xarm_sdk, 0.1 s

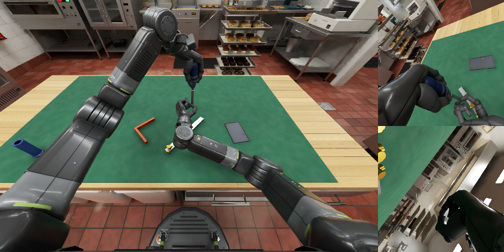R 593 -21 186, 77 -64 -3, 64 77 0, 0, tips 18 40 105, 19 53 107, 7 45 65, -10 42 58, -22 41 53. L 588 -17 314, -2 -3 -100, -66 75 -1, 23, tips 22 -26 124, 25 -64 125, 6 -64 124, -10 -43 56, -22 -42 50. Base. Head 0 46. Camera 107 0 588, 65 0 -76, 0 -100 0
right.set_servo_cartesian([593.1, -21.1, 186.4, -179.6, 88.5, 140.7])
right.set_gripper_position(0)
right.move_thumb(17.9, 40.4, 105.4)
right.move_index(19.0, 53.3, 107.0)
right.move_middle(6.6, 44.7, 65.4)
right.move_ring(-9.8, 42.2, 58.3)
right.move_little(-21.7, 40.9, 53.2)
left.set_servo_cartesian([588.2, -17.1, 314.0, -179.4, -1.7, -138.9])
left.set_gripper_position(205)
left.move_thumb(22.4, -26.0, 124.3)
left.move_index(24.6, -64.0, 125.1)
left.move_middle(5.9, -64.1, 124.2)
left.move_ring(-9.7, -43.2, 55.7)
left.move_little(-22.3, -42.1, 50.5)
base.move(0.0, 0.0, 0.0)
head.move(0.0, 45.7)

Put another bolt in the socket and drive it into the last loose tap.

right.set_servo_cartesian([593.0, -21.4, 187.3, -180.6, 88.5, 139.6])
right.move_thumb(17.9, 42.3, 104.4)
right.move_index(19.0, 51.4, 106.0)
right.move_middle(6.6, 44.8, 64.8)
right.move_ring(-9.9, 42.5, 57.6)
right.move_little(-21.4, 40.9, 53.3)
left.set_servo_cartesian([588.0, -17.0, 315.0, -179.4, -1.6, -138.9])
left.set_gripper_position(72)
left.move_thumb(19.8, -59.0, 111.3)
left.move_index(22.1, -50.7, 120.5)
left.move_middle(5.3, -47.1, 115.4)
left.move_ring(-9.8, -43.3, 55.6)
left.move_little(-22.1, -42.1, 50.4)
